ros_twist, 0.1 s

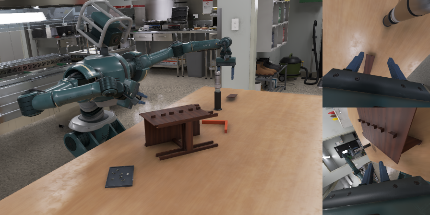R 380 -195 226, 12 88 -46, -18 -43 -88, 17. L 475 563 169, 0 1 -100, -98 -18 0, 69. Base. Camera 1139 -1298 595, -50 82 -29, 86 51 -5

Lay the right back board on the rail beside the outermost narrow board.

right_twist: {linear: {x: 0.000, y: 0.000, z: 0.000}, angular: {x: 0.00, y: 0.00, z: 0.00}}
right_gripper: {position: 0.017}
left_twist: {linear: {x: 0.000, y: 0.000, z: 0.000}, angular: {x: 0.00, y: 0.00, z: 0.00}}
left_gripper: {position: 0.069}
cmd_vel: {linear: {x: -0.010, y: 0.152}, angular: {z: 0.00}}
